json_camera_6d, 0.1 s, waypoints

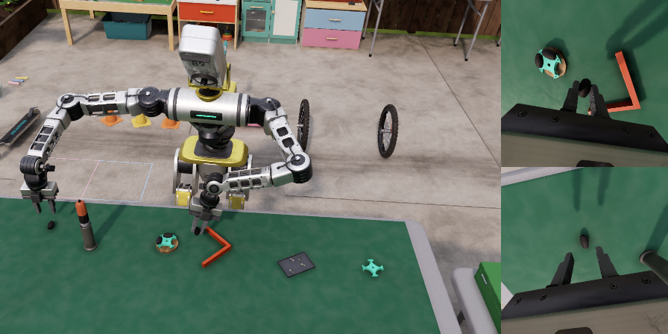R -747 157 1672, -5 78 62, 100 2 5, 42. L -191 225 1653, -34 81 48, 94 24 26, 20. Base. Camera 1286, 5 -78 -62
{"right": {"position": [-0.747, 0.157, 1.672], "rotation": [-0.024, -0.625, 0.780, 0.999, 0.022, 0.048], "gripper": 0.042}, "left": {"position": [-0.191, 0.225, 1.653], "rotation": [-0.089, -0.536, 0.839, 0.935, 0.245, 0.256], "gripper": 0.020}, "base": [0.000, 0.000, 0.000]}

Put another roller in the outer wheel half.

{"right": {"position": [-0.747, 0.157, 1.672], "rotation": [-0.029, -0.625, 0.780, 0.998, 0.019, 0.053], "gripper": 0.042}, "left": {"position": [-0.216, 0.228, 1.648], "rotation": [-0.113, -0.544, 0.831, 0.935, 0.225, 0.274], "gripper": 0.015}, "base": [0.000, 0.000, 0.000]}
